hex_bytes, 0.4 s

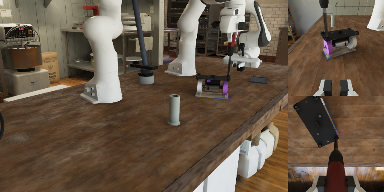R 421 117 1257, 0 100 0, 65 0 76, 27. L 519 276 1425, -64 17 -75, -76 0 65, 11. Camera 396, 0 30 95, 100 0 0

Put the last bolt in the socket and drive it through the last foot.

7FD80283F800800800FFF800800800800800800DCA
